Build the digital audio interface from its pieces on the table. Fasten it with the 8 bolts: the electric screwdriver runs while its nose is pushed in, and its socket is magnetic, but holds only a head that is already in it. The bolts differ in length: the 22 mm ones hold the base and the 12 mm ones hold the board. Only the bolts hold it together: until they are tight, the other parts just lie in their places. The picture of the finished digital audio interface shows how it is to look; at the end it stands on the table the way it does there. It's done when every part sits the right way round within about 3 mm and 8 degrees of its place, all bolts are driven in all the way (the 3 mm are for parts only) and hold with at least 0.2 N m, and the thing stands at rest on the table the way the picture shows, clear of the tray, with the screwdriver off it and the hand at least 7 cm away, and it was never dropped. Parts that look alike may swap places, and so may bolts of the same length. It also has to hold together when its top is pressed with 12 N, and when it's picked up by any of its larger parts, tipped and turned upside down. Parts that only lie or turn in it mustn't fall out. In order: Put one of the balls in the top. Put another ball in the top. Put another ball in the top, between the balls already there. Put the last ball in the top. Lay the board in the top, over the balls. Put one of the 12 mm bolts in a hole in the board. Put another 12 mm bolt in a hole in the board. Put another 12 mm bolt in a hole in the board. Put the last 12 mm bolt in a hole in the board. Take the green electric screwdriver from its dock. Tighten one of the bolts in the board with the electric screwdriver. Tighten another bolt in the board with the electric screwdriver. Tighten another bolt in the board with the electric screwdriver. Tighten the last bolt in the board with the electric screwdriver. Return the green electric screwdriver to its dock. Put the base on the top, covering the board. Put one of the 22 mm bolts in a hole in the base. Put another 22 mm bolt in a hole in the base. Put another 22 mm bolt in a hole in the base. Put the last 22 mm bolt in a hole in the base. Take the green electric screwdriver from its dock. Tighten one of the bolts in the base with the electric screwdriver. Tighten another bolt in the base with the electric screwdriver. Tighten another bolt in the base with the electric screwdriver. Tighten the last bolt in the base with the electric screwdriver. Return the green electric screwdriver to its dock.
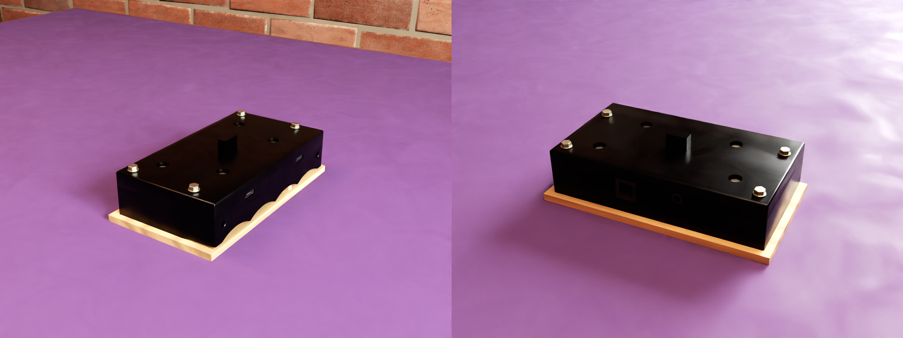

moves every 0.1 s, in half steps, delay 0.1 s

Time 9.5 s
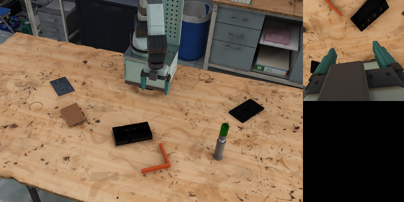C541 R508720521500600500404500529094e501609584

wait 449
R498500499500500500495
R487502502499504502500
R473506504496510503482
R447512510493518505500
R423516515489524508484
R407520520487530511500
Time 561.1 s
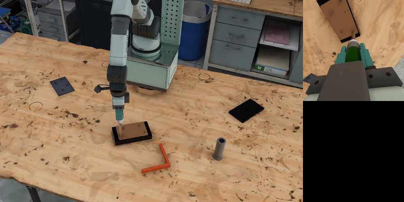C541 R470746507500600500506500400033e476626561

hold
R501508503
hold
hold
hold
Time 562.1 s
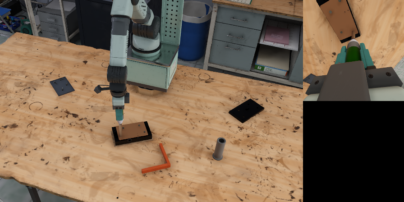C541 R470746507500600500506500400033e476626560

hold
R501508503
hold
hold
hold
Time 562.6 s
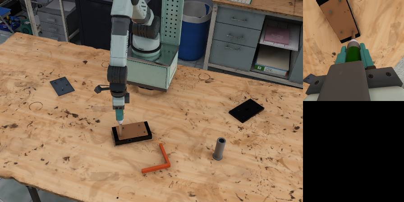C541 R470746507499600500506500400033e476626560

hold
R500508500
hold
hold
hold
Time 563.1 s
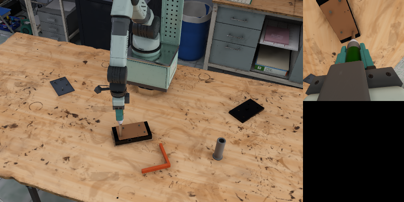C541 R470746507499600500506500400033e476626560

hold
hold
hold
hold
hold
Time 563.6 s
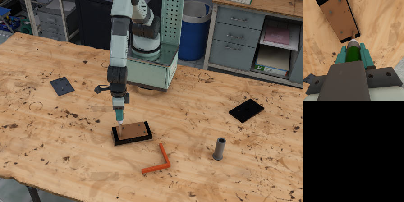C541 R470746507499600500506500400033e476626560

hold
Re445512509
hold
hold
hold
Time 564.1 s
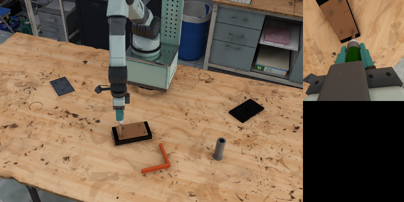C541 R470746507499600500506500400033e470627562

hold
hold
hold
hold
hold
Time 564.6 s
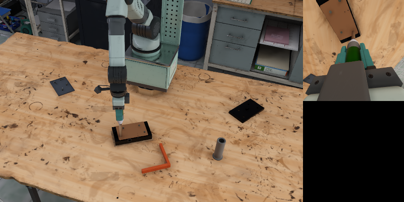C541 R470746507499600500506500400033e470627562

hold
R501500503
R501460503
R501424503
R499434502
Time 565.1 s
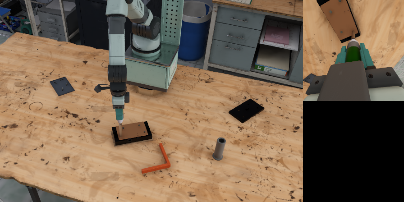C541 R470744507499600500506500400033e470626563

R497472501
R500496500
hold
hold
hold
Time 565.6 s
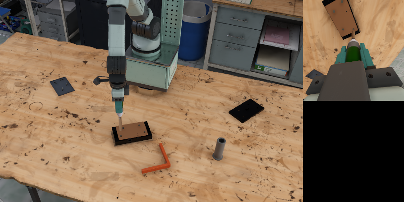C541 R470735507500600500506500400033e471622568

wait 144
R506498506
R514500512
R532502524
R552504538
R570506547
